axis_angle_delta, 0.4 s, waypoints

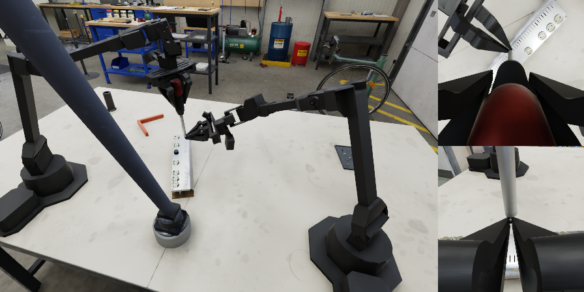R 269 47 134, -37 84 -38, 92 40 -1, 2. L 262 67 267, 3 -7 -100, -87 48 -6, 34. Camera -310 -211 571, 77 20 -60, 26 -97 1

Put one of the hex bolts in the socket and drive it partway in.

right position: 0.2 0.0 0.0; rotation: 0.42 -0.72 -0.55 0.3; gripper: 0.0
left position: 0.1 -0.1 0.0; rotation: 0.01 -0.11 -0.99 12.8; gripper: 2.4
